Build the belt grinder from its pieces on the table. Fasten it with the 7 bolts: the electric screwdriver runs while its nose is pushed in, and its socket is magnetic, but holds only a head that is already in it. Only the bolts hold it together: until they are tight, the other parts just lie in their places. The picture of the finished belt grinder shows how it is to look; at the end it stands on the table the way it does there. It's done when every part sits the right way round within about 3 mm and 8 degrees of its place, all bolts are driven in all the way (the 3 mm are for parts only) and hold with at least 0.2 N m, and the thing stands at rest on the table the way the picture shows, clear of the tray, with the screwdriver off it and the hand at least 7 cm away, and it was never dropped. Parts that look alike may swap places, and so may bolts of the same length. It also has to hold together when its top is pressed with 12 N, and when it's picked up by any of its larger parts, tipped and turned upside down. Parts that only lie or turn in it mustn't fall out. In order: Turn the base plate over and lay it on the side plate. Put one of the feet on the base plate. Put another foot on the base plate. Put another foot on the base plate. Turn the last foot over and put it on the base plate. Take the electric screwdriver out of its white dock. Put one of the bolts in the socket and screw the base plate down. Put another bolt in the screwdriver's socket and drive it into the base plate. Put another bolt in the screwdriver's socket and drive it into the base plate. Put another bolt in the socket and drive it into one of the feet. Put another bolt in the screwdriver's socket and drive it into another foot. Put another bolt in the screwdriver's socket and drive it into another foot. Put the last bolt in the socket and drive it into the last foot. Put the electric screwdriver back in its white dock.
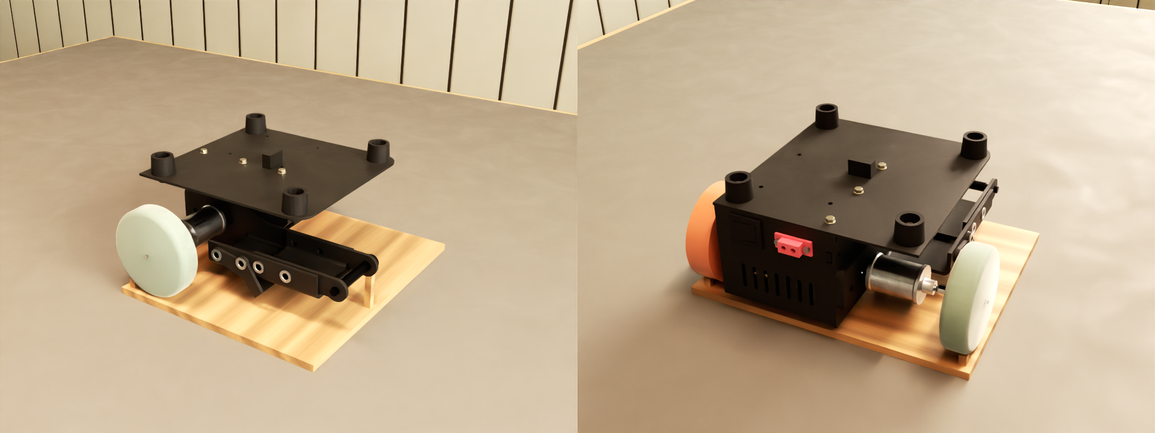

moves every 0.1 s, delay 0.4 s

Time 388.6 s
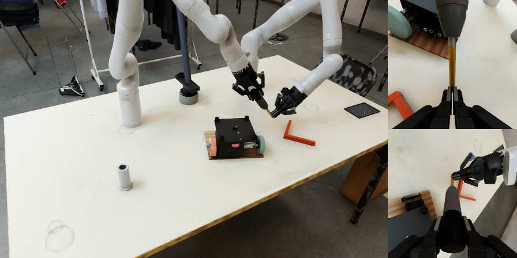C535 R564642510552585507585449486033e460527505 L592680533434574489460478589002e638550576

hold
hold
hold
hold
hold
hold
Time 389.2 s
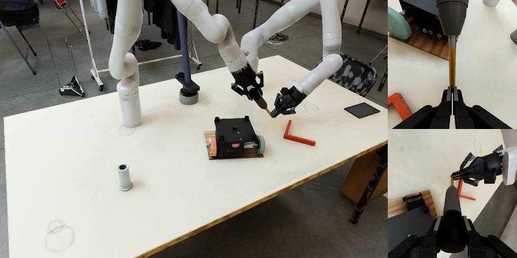C535 R563642510553584507584448486033e459527505 L592680533434574489460478589002e638550576

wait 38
L500499500500500501514
L500500500500500501506
hold
hold
hold
L501499500
R500498499 L502497501
R498496498 L507494502500499499500
R496493496 L513491503500499497500
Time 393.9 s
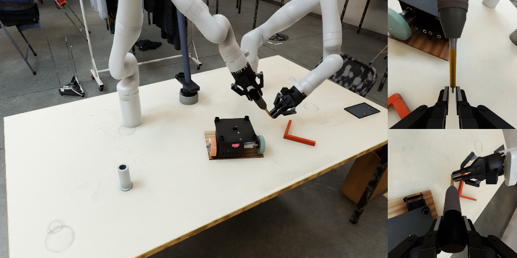C535 R563643510553585507585449486033e460527505 L592680533433573489461477589012e638550576

R493488495499500501500 L521489505501497494500e483482509
R491483495498500502500 L528488508503494490500
R489479496497500503500 L535487510504490485500
R488478496497500504500 L541488511506487481500
R487477498496500505500 L544489512507486479500
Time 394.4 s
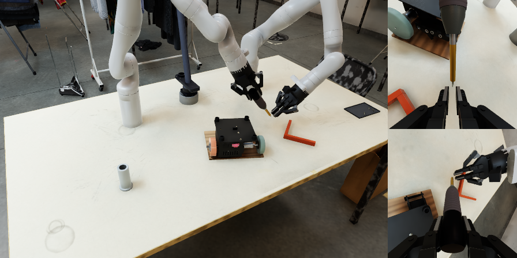C535 R562641509552585507585449486033e458527505 L595678533434575488459478589012e637548578

R486477499495500506500 L544491513508486480500
R486477499494500506500 L545492513509485481500
R487477499494500506500 L544493513510484482503
R487477500495500506500 L542493511510483484503
R487477499495500506500 L540494510510481486503
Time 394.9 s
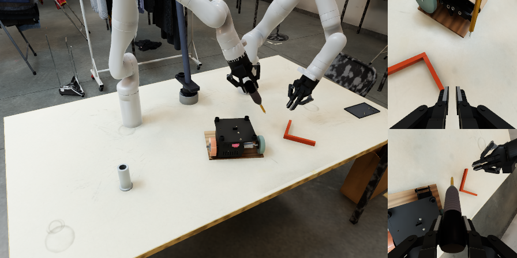C535 R556631507546589503588454489033e451523512 L614672538460590485439486578012e620534586

R487477499495500506500 L537496510509478489497
R488479500495500506500 L534499509507474492500
R488481500495500506500 L531503509505470496500
R488483499495500506500 L527504508504468498500
R487486500495500506500 L526505508502466499504
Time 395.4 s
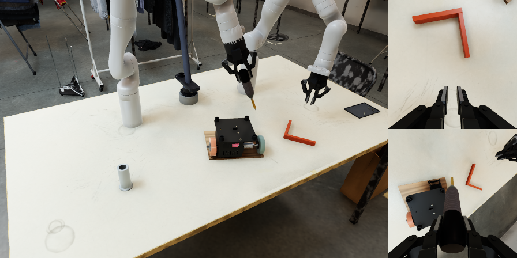C535 R549620507536593494593464493033e447521519 L636668544491599493416496554015e606528585

R486490500494500506500 L524505507501464499500e505509484
R486493499494500506500 L524506508500463500500
R485495498495500507500 L523506507500464500500
R485497499495500507500 L525506506500464499500
R484498500495500507500 L524506505500464500500
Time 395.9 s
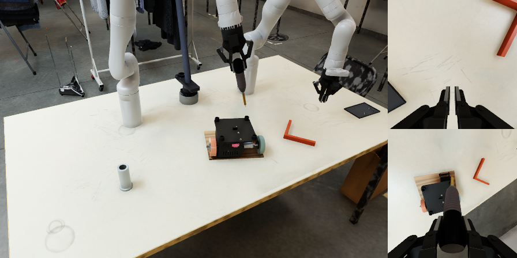C535 R542610507524596484597475496033e446520522 L653669549500600499400500495009e607532576

R485499500495500506500 L525507504500464500500
R485499499495500506500 L525507504500463500500
R486500499495500506500 L525507504500464500500
R487502500495500506500 L525506504500464500500e511517482
R489504499496500505500 L526506504500464499500
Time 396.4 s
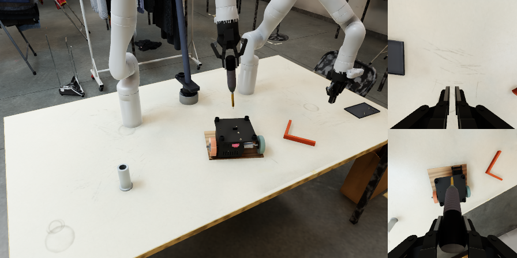C535 R534608506513596475599486498033e447520523 L665671552501600500420500440009e611536570

R492506500497500504500 L526505503500465499500
R495505500 L527505504500466500500
R498506501 L527504504500467500500
R499503500500500500500 L526504503500467500500e513523483
R500501500 L525504502500468500500
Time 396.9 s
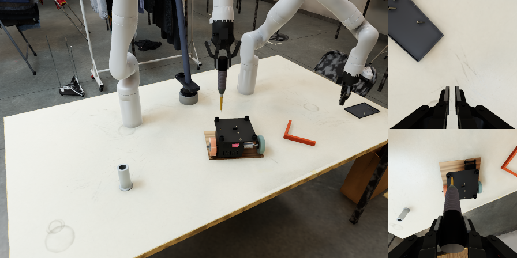C535 R528609506503594467600496499033e449521524 L678675554501600500475500403009e617545561

L524505502500469500500
R500499500 L525505503500470500500
L525506504500471500500
R500499500499500501500 L524506504500471500500
L523505503500471500500
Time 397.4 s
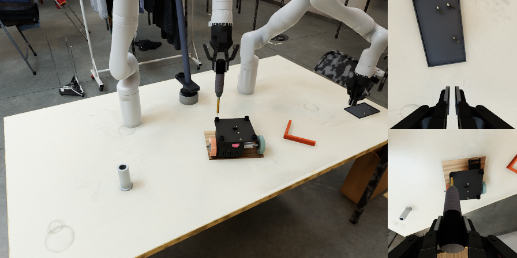C535 R526612506501594466600498499033e450521524 L692677555501600501535501406009e624556553

L522506504500472500500
L520508503500474500500e515522496
L517510504500478500500
L513510502500484500500
L508508501500491499500
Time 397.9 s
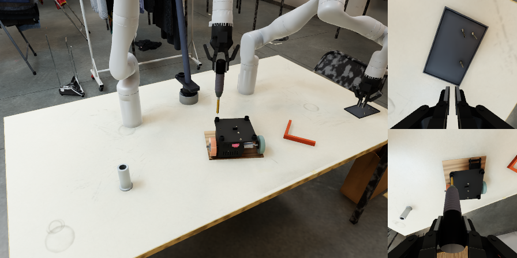C535 R526612506501594465600499499033e450521524 L706680557500600502581501442009e635568550

L503506500
hold
L500502500499500500500
hold
hold
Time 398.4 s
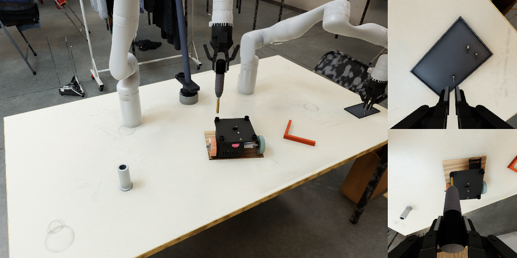C535 R526612506501594465600499499033e450521524 L712684558500600502595501468009e639575549

hold
hold
hold
hold
hold
hold
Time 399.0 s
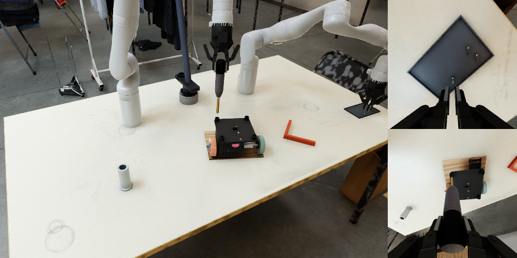C535 R526612506501594465600499499033e450521524 L712685558500600501595500469009e640575549

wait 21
L501500501
L501501502
L501502503
L501504503500499500500
L501505503
L501505504
L501504504500499500500
L502504504
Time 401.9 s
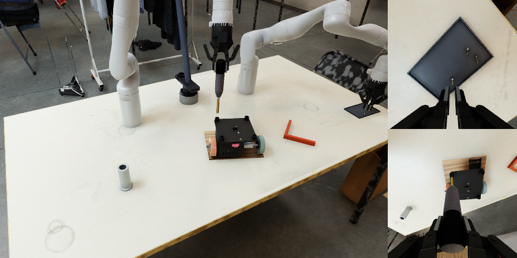C535 R526612506501594465600499499033e450521524 L713686559500600501595500469009e640576549

L501504504
L501504504501499500500
L501504503
L501505502
L500504501
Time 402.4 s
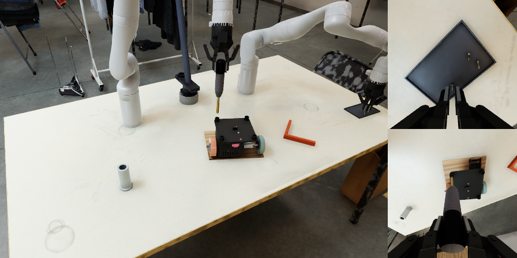C535 R526612506501594465600499499033e450521524 L714688560500600501596500471009e642577550

L500504501
L500505500
L500505500
L500504500
L500504500
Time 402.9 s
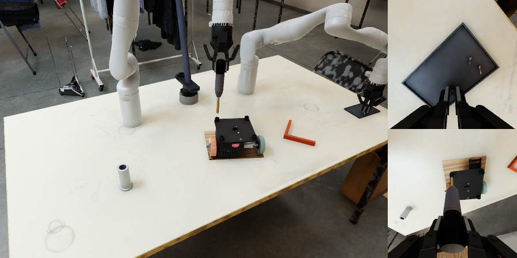C535 R526612506501594465600499499033e450521524 L714690562500600502596500471009e642578550

L500505500
L500500500
hold
hold
hold
hold
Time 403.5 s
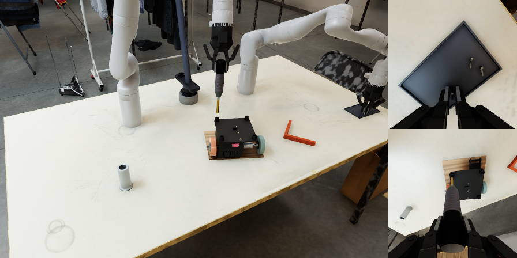C535 R526612506501594465600499499033e450521524 L714692562500600502596500471009e643579550

hold
hold
hold
hold
hold
L500501500500500500495
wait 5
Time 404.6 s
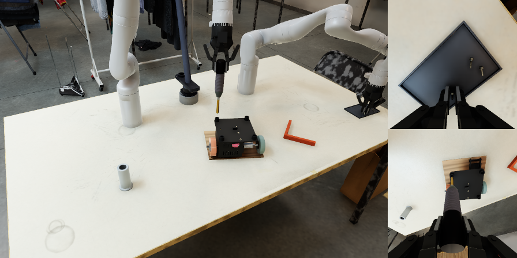C535 R526612506501594465600499499033e450521524 L714692562500600502596500471009e643579550

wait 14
L499500501
L498500502
L497499504
L497499506
L497499506
L497500505500500500504
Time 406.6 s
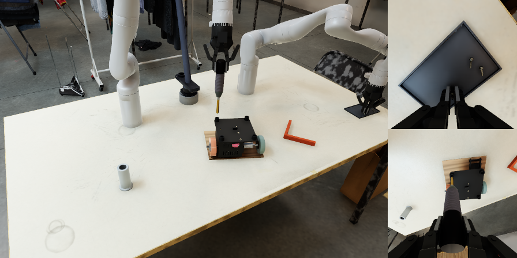C535 R526612506501594465600499499033e450521524 L714692562500600502596500471006e643579550

L498500503
hold
hold
hold
hold
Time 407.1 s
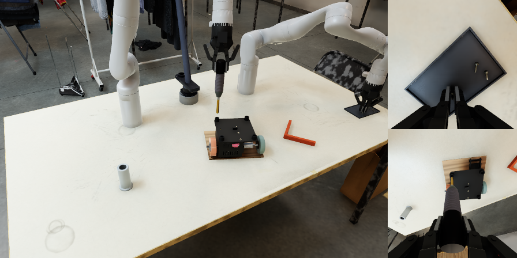C535 R526612506501594465600499499033e450521524 L712692565500600502596501471006e642577550

hold
L500498500
L500495499
L500491497
L499488493
L498489491
L498492491
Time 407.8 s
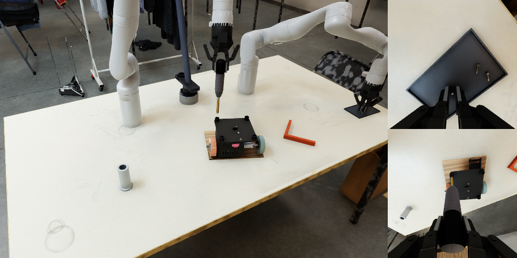C535 R526612506501594465600499499033e450521524 L712691565500600502596501471010e642577550

L498496495
L499498497
hold
L500500500
hold
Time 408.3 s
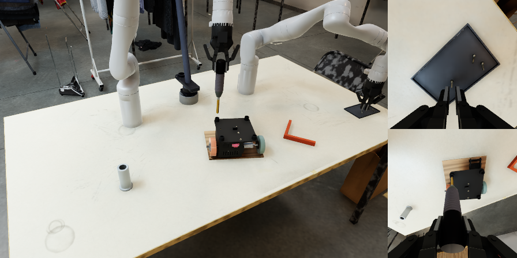C535 R526612506501594465600499499033e450521524 L711687562500600502596501471010e640575550

hold
hold
hold
hold
hold
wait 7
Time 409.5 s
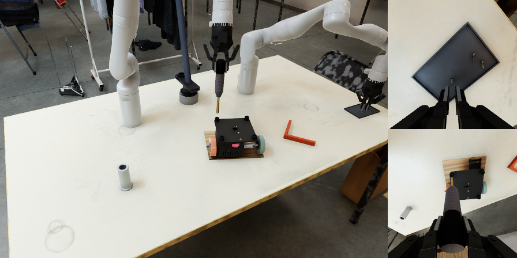C535 R526612506501594465600499499033e450521524 L711686561500600502596501471010e640575550

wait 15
L500501500
L500502500
L500504500
L500505500
L499506500
L499506500
L499506499
L500505500
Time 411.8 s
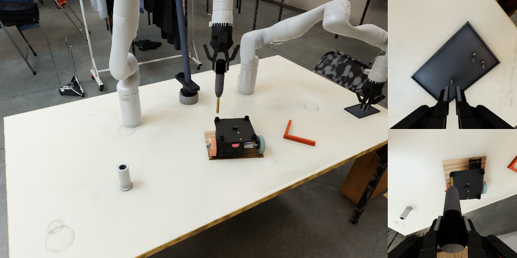C535 R526612506501594465600499499033e450521524 L711687561500600502596501471010e640575549

L500504500
L500504501
L500504500
L500505500
L500505499
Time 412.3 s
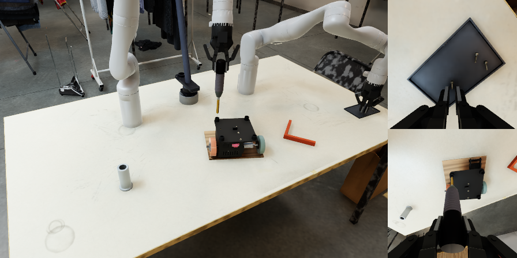C535 R526612506501594465600499499033e450521524 L711690561500600502596501471010e640576549

L500504499
L500500500
hold
hold
hold
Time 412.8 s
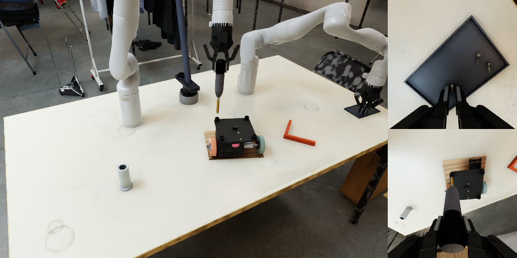C535 R526612506501594465600499499033e450521524 L711692561500600502596501471010e641577549

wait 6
L500501500500500500495
L500501500500500500495
L500501500500500500495
L499501500500500500494
hold
hold
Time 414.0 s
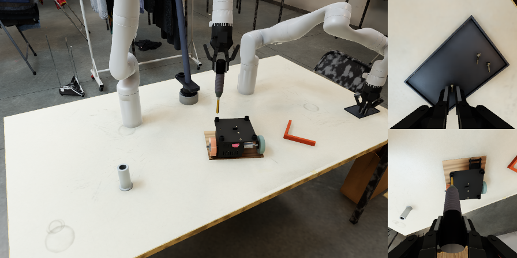C535 R526612506501594465600499499033e450521524 L711692561500600502596501471010e641577549

hold
hold
hold
hold
hold
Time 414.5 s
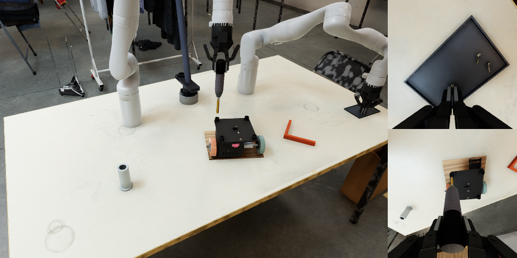C535 R526612506501594465600499499033e450521524 L711692561500600502596500471002e641577549

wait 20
R500501500
R500503500
R500504500
R500504500
R500505500
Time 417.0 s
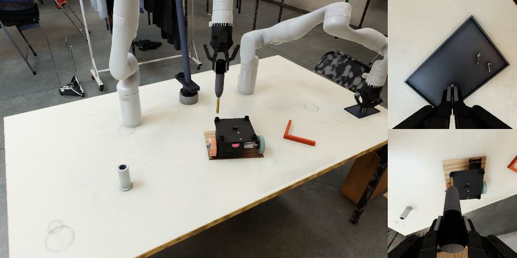C535 R526612506501594465600499499033e450521524 L711692561500600502596500471002e641577549

R500505500
R500504500
R500503501
R500504501
R501504500
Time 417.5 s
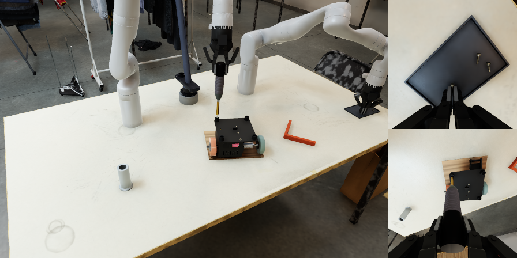C535 R526615506501594465600499499033e451521523 L711692561500600502596500471002e641577549

R501504500
R500503500
R499503500
R500503500
R500504500
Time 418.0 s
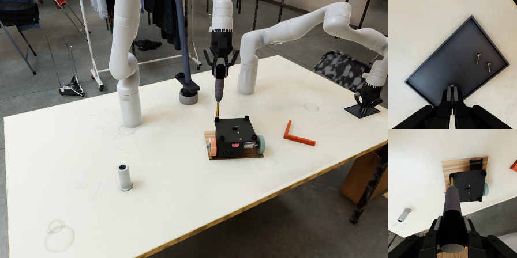C535 R527617506501594465600499499033e452521523 L711692561500600502596500471002e641577549

R500499500 L500500500
hold
hold
R500499500
hold
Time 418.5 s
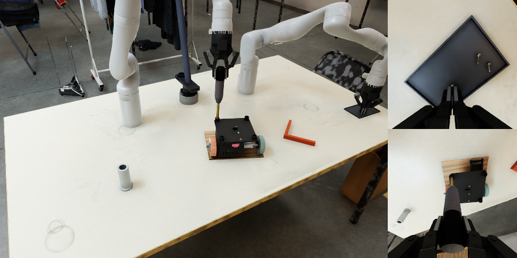C535 R527619506501594465600499499033e452521523 L711692561500600502596500471002e641577549

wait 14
R501500499
R501501499
R501502500
R501502501
R500502502
R499502502
R498501501
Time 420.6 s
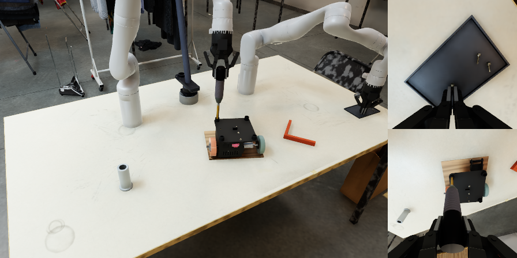C535 R527618506500594465600499499033e452521523 L711692561500600502596500471002e641577549

R498501500
R498501498
R499501497
R501500498
R502501499
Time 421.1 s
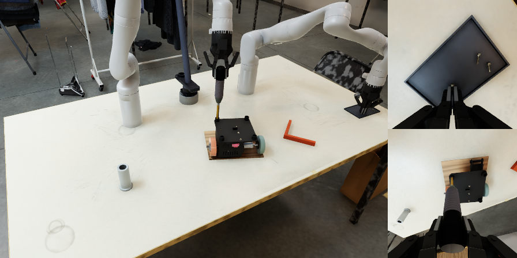C535 R527619506501593465600499499033e452521523 L711692561500600502596500471002e641577549

R502501501
R502500502
R500500503
R499501503
R497500501
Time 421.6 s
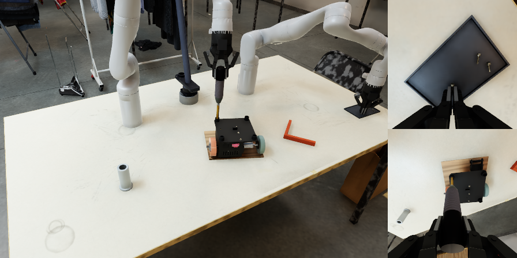C535 R527618506501594466600499499033e452521523 L711692561500600502596500471002e641577549

R497500499
R498500497
R499500496
R502500497
R503500498
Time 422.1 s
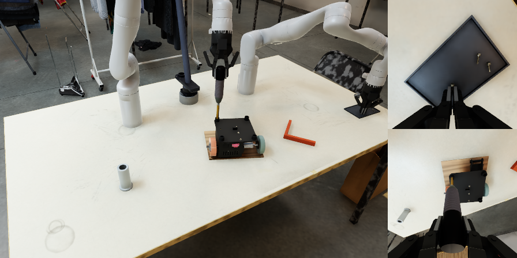C535 R526618507501593464600499499033e452521523 L711692561500600502596500471002e641577549

R504501501
R502500503
R500500503
R498500502
hold
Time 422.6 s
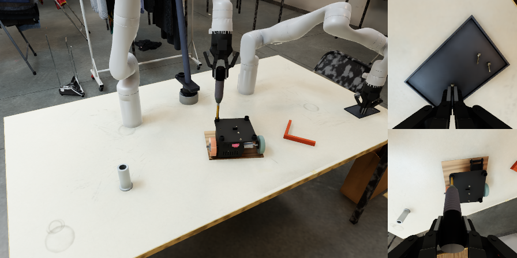C535 R527618505500594466600499499033e452521522 L711692561500600502596500471002e641577549

R499500499
hold
hold
hold
hold
